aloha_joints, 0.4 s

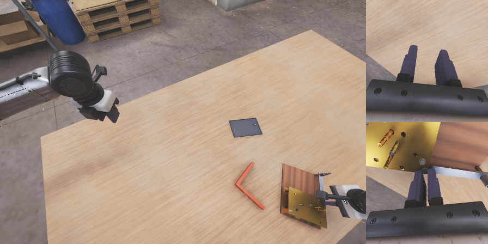R joints 63 105 -101 120 73 -55 108, 235 -556 57, 1 -4 -100, 100 4 1, 7. L joints 92 55 -85 119 94 -96 -124, 451 251 275, 0 1 -100, -12 -99 -1, 32. Torso joints 303. Base. Head 2 62. Camera 224 2 674, 47 2 -88, 3 -100 0
[1.614, 0.968, -1.483, 2.068, 1.646, -1.670, -2.158, 0.34, 1.099, 1.830, -1.768, 2.094, 1.267, -0.959, 1.893, 0.08, 0.303, 0.000, 0.000, 0.000, 0.035, 1.083]

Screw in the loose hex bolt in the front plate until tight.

[1.614, 0.968, -1.483, 2.068, 1.647, -1.671, -2.158, 0.34, 1.140, 1.843, -1.802, 2.113, 1.279, -1.002, 2.688, 0.13, 0.303, 0.000, 0.000, 0.000, 0.032, 1.082]
